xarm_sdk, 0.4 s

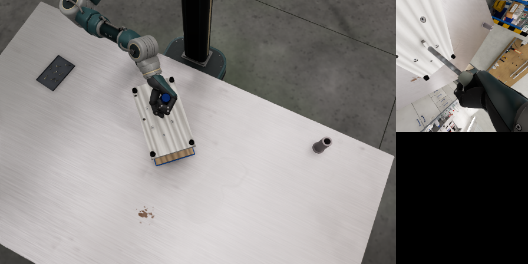R 615 207 316, 94 17 -30, -29 85 -43, 0, tips 35 63 103, 20 37 68, 6 36 68, -9 32 65, -21 30 63. Base. Camera 885 477 1310, -28 -13 -95, -44 90 1
arm.set_servo_cartesian([615.2, 207.3, 315.8, -125.3, 58.3, -110.9])
arm.set_gripper_position(0)
arm.move_thumb(35.1, 63.4, 102.6)
arm.move_index(19.9, 37.1, 68.1)
arm.move_middle(5.9, 36.2, 68.3)
arm.move_ring(-9.4, 32.3, 64.8)
arm.move_little(-21.4, 30.3, 62.7)
base.move(0.0, 0.0, 0.0)

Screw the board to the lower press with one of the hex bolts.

arm.set_servo_cartesian([664.0, 127.8, 296.0, -126.7, 48.5, -117.9])
arm.move_thumb(34.5, 65.4, 101.4)
arm.move_index(20.9, 45.9, 59.9)
arm.move_middle(6.2, 43.2, 57.3)
arm.move_ring(-10.3, 40.2, 49.8)
arm.move_little(-22.4, 38.4, 46.7)
